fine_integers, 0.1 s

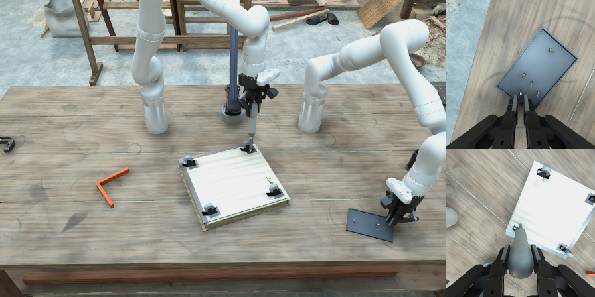R 281 57 1026, 3 3 -100, 68 -73 0, 34. L 594 498 818, 4 -14 -99, -94 -34 0, 8. Camera 1311 -56 1812, -73 1 -69, 1 100 0
28112,5697,102639,-29019,-11470,-663,3436,59360,49797,81775,24917,-17567,1781,794

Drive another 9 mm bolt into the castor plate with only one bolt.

27358,5370,101398,-29034,-11480,-614,2456,59396,49863,81337,24959,-17592,1751,897
